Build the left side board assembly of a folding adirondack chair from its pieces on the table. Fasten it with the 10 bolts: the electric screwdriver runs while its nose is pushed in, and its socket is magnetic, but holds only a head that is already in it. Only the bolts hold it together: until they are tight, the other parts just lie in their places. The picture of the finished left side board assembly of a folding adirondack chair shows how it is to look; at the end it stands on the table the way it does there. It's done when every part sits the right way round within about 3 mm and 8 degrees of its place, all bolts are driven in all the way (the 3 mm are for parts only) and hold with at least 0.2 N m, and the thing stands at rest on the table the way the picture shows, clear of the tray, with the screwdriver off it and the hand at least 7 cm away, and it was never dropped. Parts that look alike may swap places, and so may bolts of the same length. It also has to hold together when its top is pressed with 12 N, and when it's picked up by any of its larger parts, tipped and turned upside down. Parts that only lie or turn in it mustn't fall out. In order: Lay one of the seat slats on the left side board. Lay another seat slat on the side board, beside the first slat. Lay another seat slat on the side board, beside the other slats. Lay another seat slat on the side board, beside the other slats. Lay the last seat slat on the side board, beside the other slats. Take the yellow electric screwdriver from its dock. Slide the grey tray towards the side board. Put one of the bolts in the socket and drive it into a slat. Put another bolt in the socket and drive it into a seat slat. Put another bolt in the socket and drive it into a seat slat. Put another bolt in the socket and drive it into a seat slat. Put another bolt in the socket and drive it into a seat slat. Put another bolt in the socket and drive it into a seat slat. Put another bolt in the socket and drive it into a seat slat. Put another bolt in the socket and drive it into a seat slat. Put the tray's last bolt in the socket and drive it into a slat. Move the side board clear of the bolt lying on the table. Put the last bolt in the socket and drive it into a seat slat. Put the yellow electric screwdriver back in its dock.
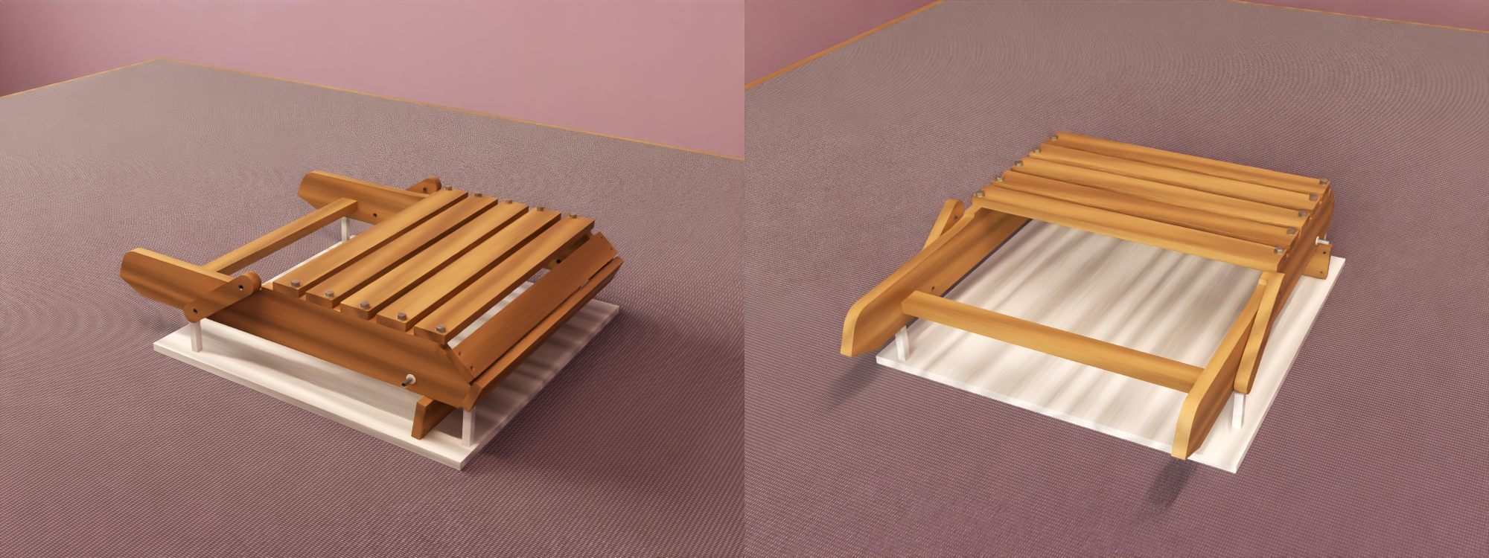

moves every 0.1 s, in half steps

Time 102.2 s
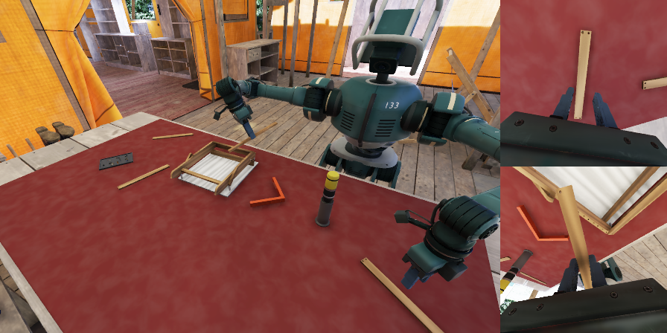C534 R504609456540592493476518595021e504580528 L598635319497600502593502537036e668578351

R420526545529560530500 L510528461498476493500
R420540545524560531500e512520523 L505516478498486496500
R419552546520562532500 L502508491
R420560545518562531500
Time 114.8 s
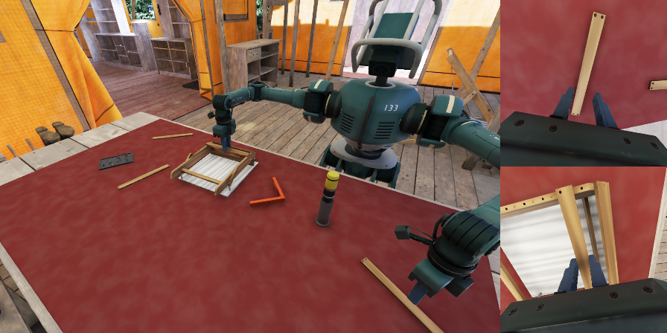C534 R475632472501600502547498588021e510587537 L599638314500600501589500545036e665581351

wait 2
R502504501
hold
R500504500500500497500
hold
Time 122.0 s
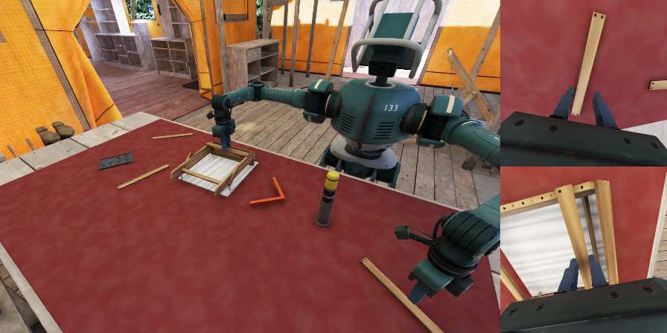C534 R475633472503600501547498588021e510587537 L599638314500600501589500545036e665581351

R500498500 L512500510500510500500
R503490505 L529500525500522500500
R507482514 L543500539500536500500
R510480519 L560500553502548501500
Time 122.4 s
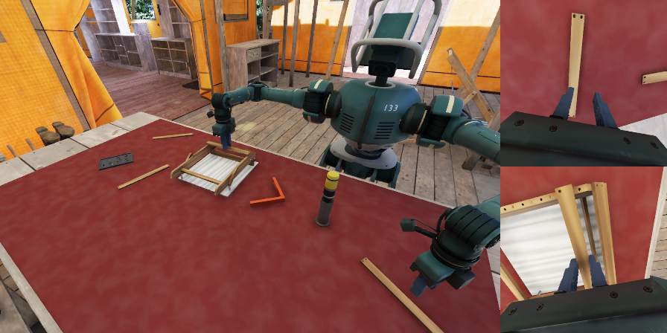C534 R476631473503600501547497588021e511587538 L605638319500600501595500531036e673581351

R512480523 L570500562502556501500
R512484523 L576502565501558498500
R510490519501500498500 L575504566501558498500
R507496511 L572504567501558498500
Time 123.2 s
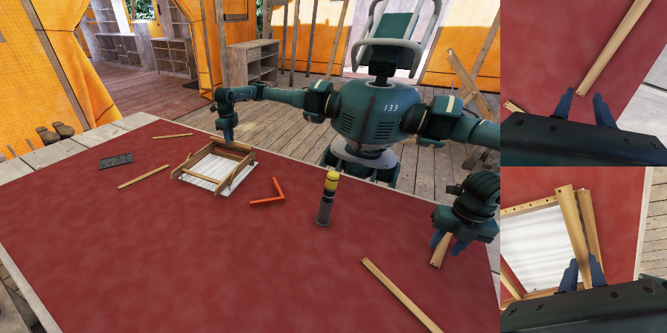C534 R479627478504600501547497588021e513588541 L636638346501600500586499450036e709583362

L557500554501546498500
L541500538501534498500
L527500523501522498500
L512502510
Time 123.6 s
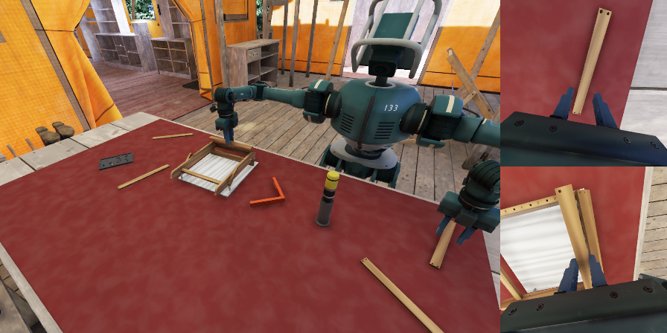C534 R479627478504600501547497588021e513588541 L645638355501600500571499429036e719584369

L503502503500502500500
L500500500
hold
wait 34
R500502500
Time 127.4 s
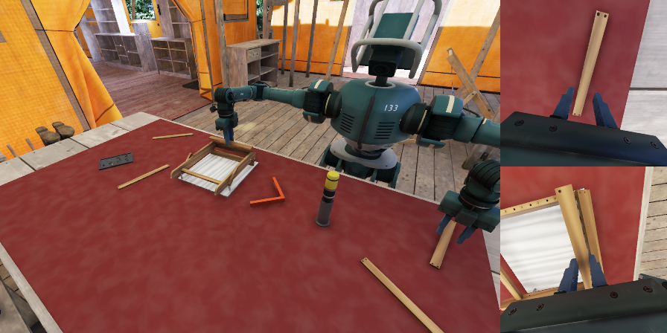C534 R479627478504600501547497588021e513588541 L645638355501600500570499429036e719584370

R500506500
R502510501
R500516500
R500518500
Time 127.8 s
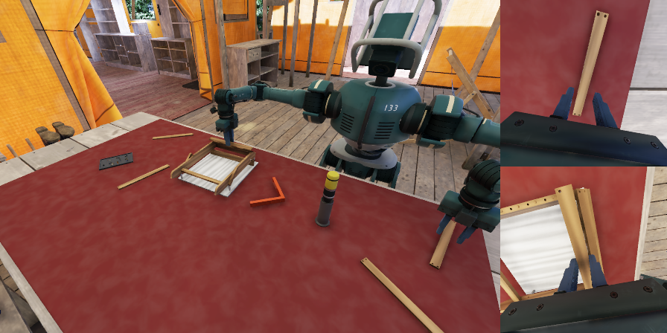C534 R479629478504600502547497588021e514588542 L645638355501600500570499429036e719584370

R498516499
R500512500
R501510498
R501508498
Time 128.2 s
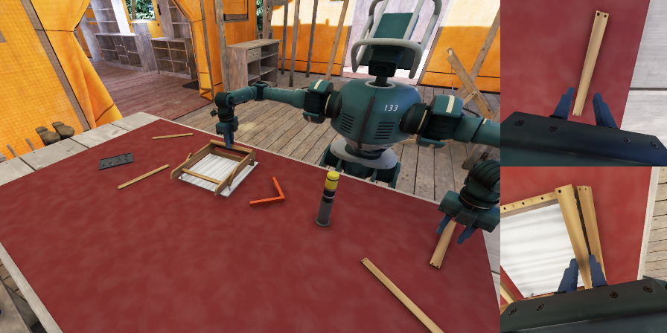C534 R479632478504600501547497588021e514588542 L645638355501600500570499429036e719584370

R500504500
R500502500
hold
hold
hold
hold
hold
hold
hold
hold
hold
hold
hold
hold
hold
hold
hold
hold
hold
hold
hold
hold
hold
hold
hold
hold
hold
hold
hold
hold
hold
hold
hold
hold
hold
R500502500
R500502500500502500500
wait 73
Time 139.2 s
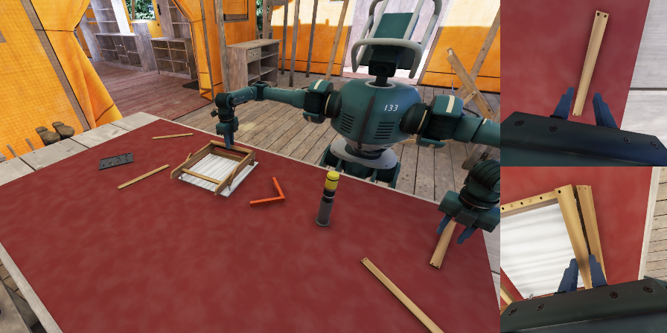C534 R479633478504600502548497588021e514588542 L645638355501600500570499429036e719584370

R500502500500500500514 L500504500
R500502500500500500506 L501508498
L501518498
L503530500
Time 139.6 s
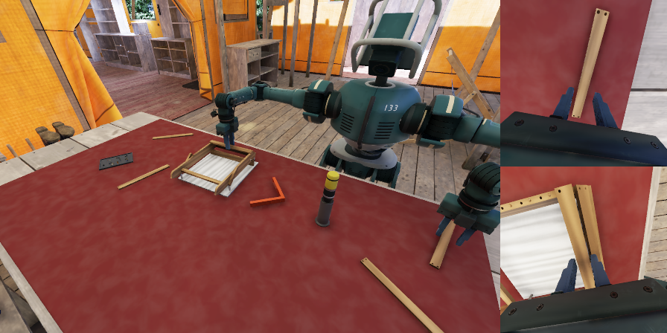C534 R479633478504600502548497588027e514588542 L646641355501600500570499429036e719584370

L502538501
L502540501e498500499
R499496502e500506500 L500534500
R500492503 L500524500e498502499
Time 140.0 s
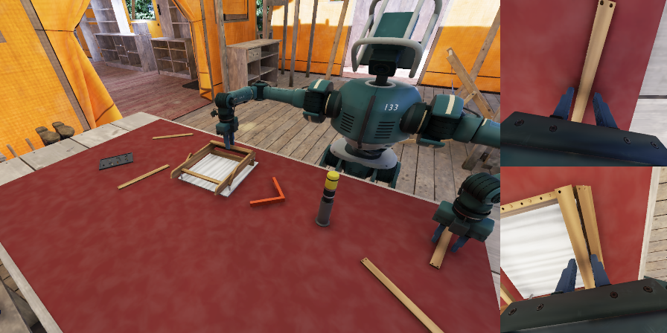C534 R479633478504600502548497588027e514588542 L646649355501600500570499429036e719585370

R500484500e498508499 L500516500
R501468498 L498508499e498494499
R504462495498494499500e492502491
R505456488498482499500 Le498496499
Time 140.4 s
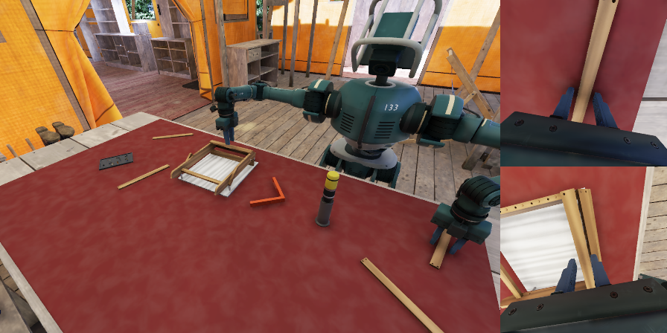C534 R479626478504600501545497589027e514588542 L646651355501600500570499429036e719586369

R511464481500466500500e486500483 L502502501500500500493
R519464469497448500500
R525474461498434499500
R528474458497428500500 L500498497500500500493
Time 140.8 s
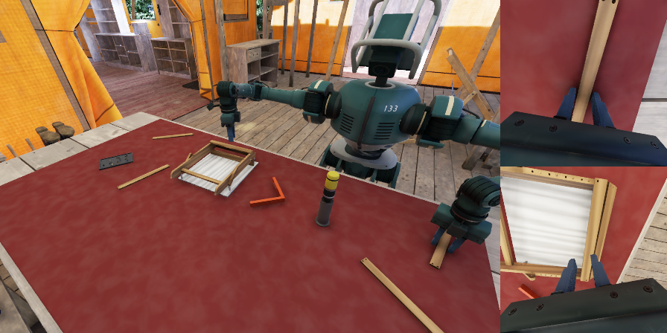C534 R483619471504600501507498600027e510587537 L646650355501600500570499429025e719586370

R529476456497424500500
R528474458497424500500 L500500500500500500493
R529474456498424499500
R531474458498424499500
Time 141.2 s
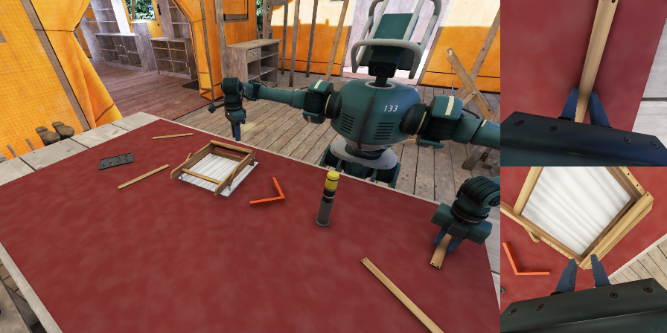C534 R489614462503600501454500589027e506584531 L646650355501600500570499429021e719586369

R531476458497424500500
R528476458497424500500e485480469 L500500500500500500493
R528474458497422500500 L500500500500500500504
R529474456497422500500
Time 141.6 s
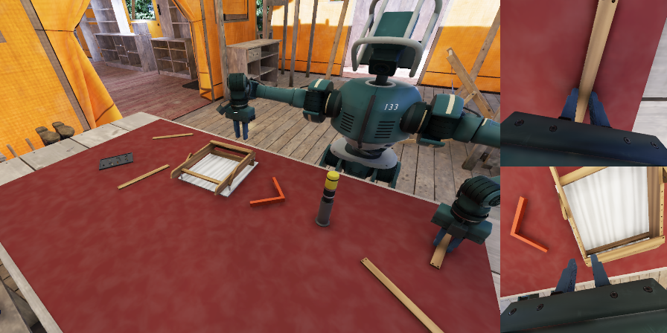C534 R495608454502600501414501550027e502580524 L646650355501600500570499429021e719585369

R529476456498424499500
R528476455498424499500e487476457
R529476456497424500500
R529474456499424502500
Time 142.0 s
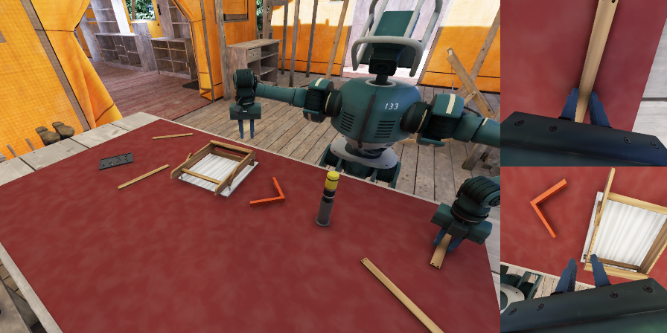C534 R501603445502600501400502497027e499576515 L646650355501600500570499429021e719585369

R531476458499424502500
R529476456500424500500e495478454
R528476458498424499500 Le500504500
R528474458497424500500
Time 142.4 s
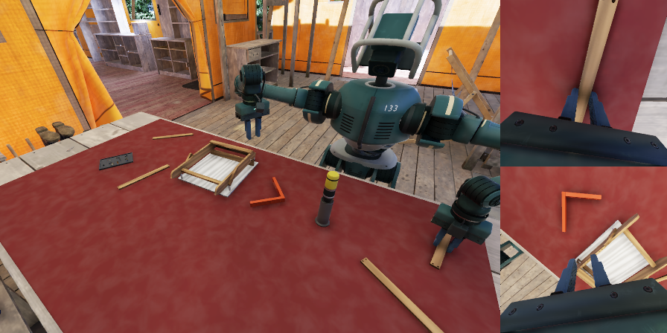C534 R507598436501600501416501445027e498572505 L646650355501600500570499429021e719586369

R528476461499428502500
R525484464500434500500
R520486470500448500500e503480469
R512490479500466500500
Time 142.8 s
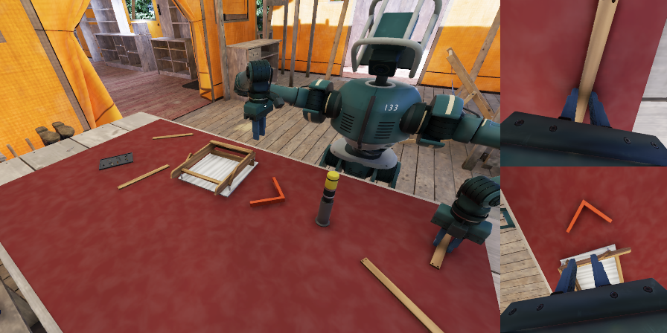C534 R512594429500600501447501415027e498568497 L646650355501600500570499429021e719586369

R506492490499482502500
R504498495498492499500
hold
R500500500500500500500
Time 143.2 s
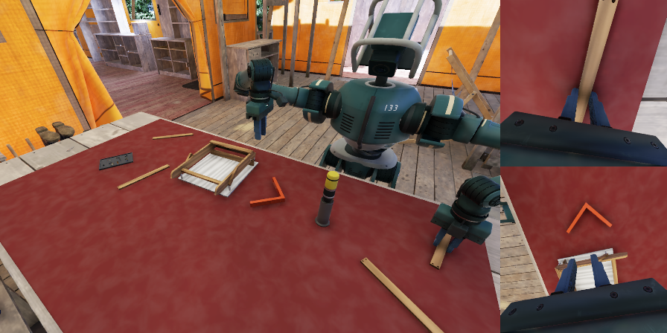C534 R512594428500600501452501412027e498567495 L646650355501600500570499429021e719586369

hold
hold
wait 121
R500500500500500500509
R504498498498506496500 L500496500
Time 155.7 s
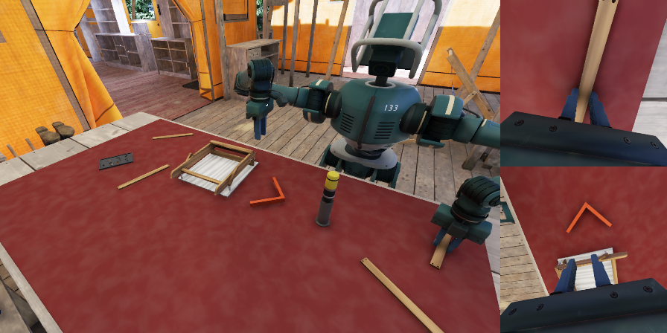C534 R512594428500600501452501412033e498567495 L646650355501600500570499429021e719586369

R508496494495512493500 L502488501
R516494487493524486500 L497476503502498501500
R527492481491536479500 L490464502503496503500
R535490474489548470500 L474452506508492512500
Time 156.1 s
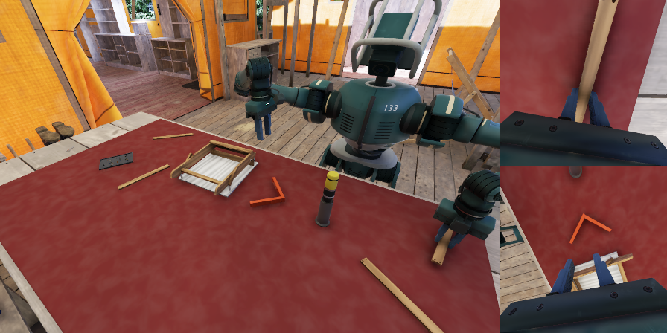C534 R517592425511599494435503424036e498567495 L645644355499600502571502430021e719585370

R542486470489556464500 L457442513514486520500
R543484468492558459500e501502511 L439436519522478527500
R544484467495560456500 L424432522530472533500e489486491
R543482468498558453500 L415430525534470537500
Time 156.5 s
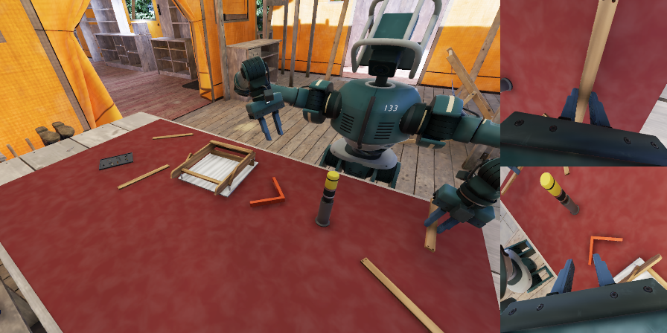C534 R526589418534592479413522457036e498567497 L631631359477596517579528445021e717583368

R544482469500556453500 L410424529537470540500
R544484469505552451500 L407426529541470538500
R544482467507550448500 L407424529544472535500
R543482468511548444500 L410424529545474533500e477494483
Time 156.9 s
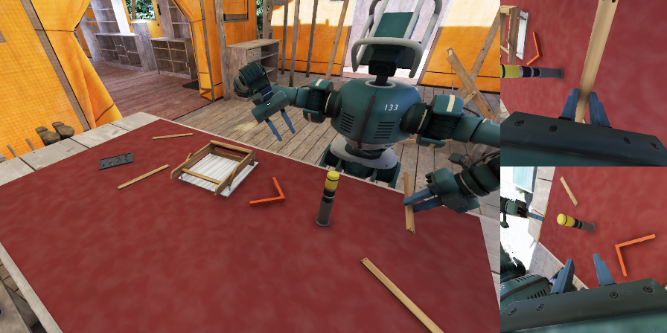C534 R535585411554577465417555491036e497570499 L612615365449578536576560476021e713582365

R540480468514546444500 L414424527545476533500
R542480470517542443500 L417422524548478530500
R543480468519540440500 L414420527551480530500
R540480468522536437500 L413416526552482528500
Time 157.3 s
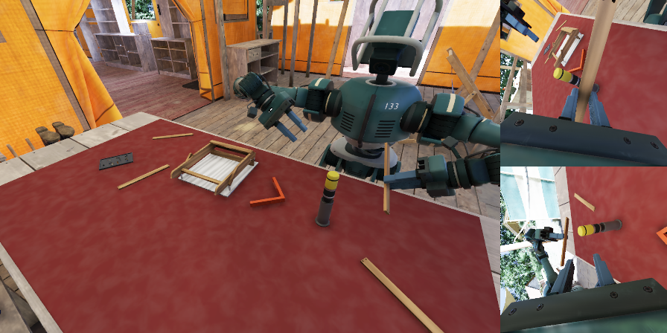C534 R544581404570555454449583522036e497572500 L595598371429550549562577512021e707582361

R539480470523532436500 L414414524553484530500e458508478
R537480469525526437500e500520494 L415418522553488527500
R537478469525524437500 L418424522552490526500e447520476
R536476470528518437500 L427436522546494523500
